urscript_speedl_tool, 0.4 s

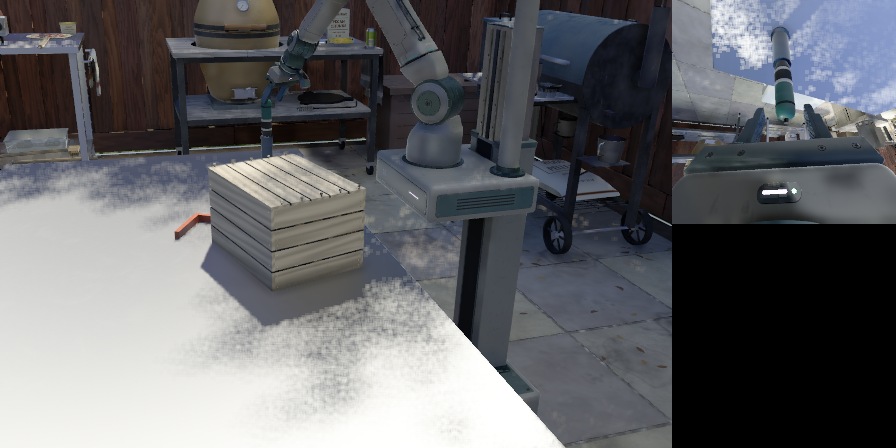R -195 435 2144, -44 82 38, -66 -1 -75, 56. Base. Camera 662, 1 37 93, 100 -2 0

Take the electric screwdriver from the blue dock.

speedl(in_tool([0.014, 0.005, 0.124, 0.02, 0.01, 0.02]), a=5)
rq_move(126)
set_base([0.000, 0.000, 0.000])
